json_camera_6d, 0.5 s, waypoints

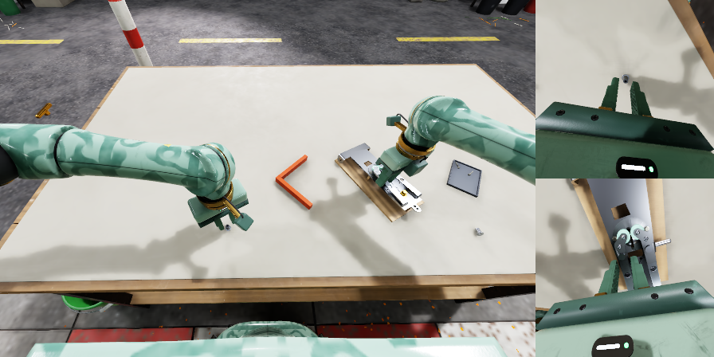R 319 3 576, -1 57 82, 91 -34 24, 22. L -101 105 520, 0 58 81, -86 42 -30, 22. Base. Camera 525, 0 -58 -81
{"right": {"position": [0.319, 0.003, 0.576], "rotation": [-0.413, -0.751, 0.515, 0.910, -0.336, 0.241], "gripper": 0.022}, "left": {"position": [-0.101, 0.105, 0.520], "rotation": [0.514, 0.697, -0.499, -0.858, 0.415, -0.303], "gripper": 0.022}, "base": [0.000, 0.000, 0.000]}

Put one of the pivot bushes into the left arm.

{"right": {"position": [0.318, 0.003, 0.577], "rotation": [-0.417, -0.751, 0.512, 0.909, -0.338, 0.244], "gripper": 0.022}, "left": {"position": [-0.102, 0.117, 0.537], "rotation": [0.518, 0.695, -0.499, -0.856, 0.420, -0.302], "gripper": 0.022}, "base": [0.000, 0.000, 0.000]}
